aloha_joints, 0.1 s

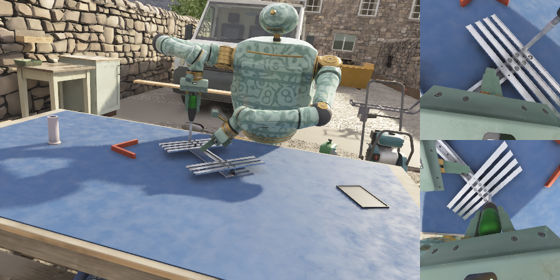R joints 116 58 -106 122 -116 100 9, 433 -253 179, 1 0 -100, 38 -93 0, 34. L joints 71 5 -81 74 -115 52 -41, 507 -161 46, 5 -71 -71, -100 -7 0, 0. Torso joints 258. Base. Camera 1591 231 457, -90 -31 -31, -35 93 9
[1.241, 0.088, -1.420, 1.285, -2.006, 0.912, -0.723, 0.00, 2.033, 1.020, -1.851, 2.132, -2.025, 1.740, 0.165, 0.31, 0.258, 0.000, 0.000, 0.000]

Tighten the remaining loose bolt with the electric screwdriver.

[1.254, 0.094, -1.421, 1.306, -2.018, 0.922, -0.702, 0.00, 2.099, 1.022, -1.885, 2.139, -1.986, 1.733, 0.166, 0.22, 0.252, 0.000, 0.000, 0.000]
